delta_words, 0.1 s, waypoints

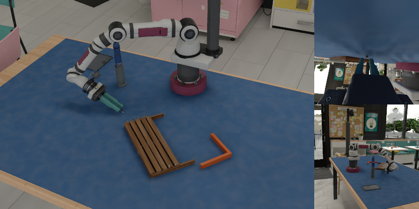R -230 1108 1414, 79 47 -40, 45 0 89, 15. Camera 1130, -3 61 79, 100 6 0

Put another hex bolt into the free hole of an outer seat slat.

R left 1 down 5 tipaway 0
